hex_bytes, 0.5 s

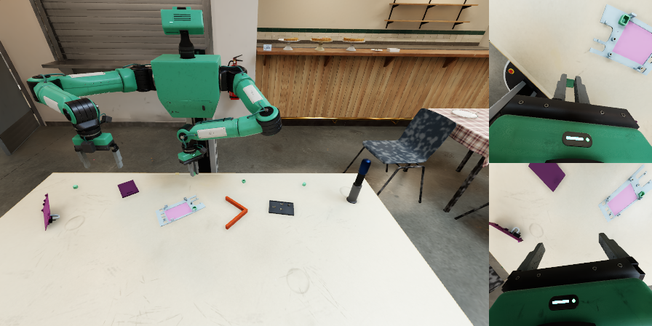R -519 478 682, 0 100 0, 100 0 1, 110. L -240 664 883, 6 99 -10, -71 -2 -70, 16. Base. Camera 1510, 1 56 83, 100 -1 0

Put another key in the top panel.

8008057FF80080080000090C88D6D97323CE894FFF800800800
